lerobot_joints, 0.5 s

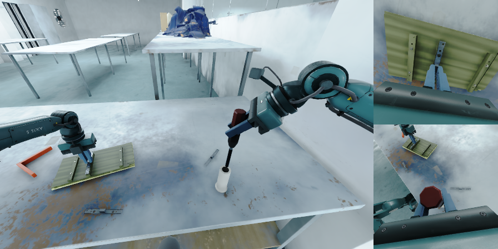R joints 75 67 -54 123 -79 71 -5, 425 -170 1048, 32 57 -76, 87 -49 0, 30. L joints 89 42 -110 57 -79 72 29, 576 377 810, 0 0 -100, 27 -96 0, 7. Torso joints 344. Base. Camera 117 -9 1289, 82 -8 -57, -10 -99 0
{"right_j1.pos": 74.6, "right_j2.pos": 66.9, "right_j3.pos": -54.2, "right_j4.pos": 123.0, "right_j5.pos": -79.3, "right_j6.pos": 70.8, "right_j7.pos": -4.9, "right_grip.pos": 27, "left_j1.pos": 89.0, "left_j2.pos": 42.2, "left_j3.pos": -110.5, "left_j4.pos": 57.3, "left_j5.pos": -79.2, "left_j6.pos": 72.2, "left_j7.pos": 29.1, "left_grip.pos": 6, "t1.pos": 343.8, "forward.pos": 0.0, "left.pos": 0.0, "turn_left.pos": 0.0}

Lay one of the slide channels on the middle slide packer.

{"right_j1.pos": 70.7, "right_j2.pos": 68.4, "right_j3.pos": -55.6, "right_j4.pos": 125.0, "right_j5.pos": -82.4, "right_j6.pos": 66.7, "right_j7.pos": -5.9, "right_grip.pos": 0, "left_j1.pos": 88.6, "left_j2.pos": 42.2, "left_j3.pos": -110.5, "left_j4.pos": 57.1, "left_j5.pos": -79.2, "left_j6.pos": 71.8, "left_j7.pos": 28.9, "left_grip.pos": 0, "t1.pos": 343.9, "forward.pos": 0.0, "left.pos": 0.0, "turn_left.pos": 0.0}
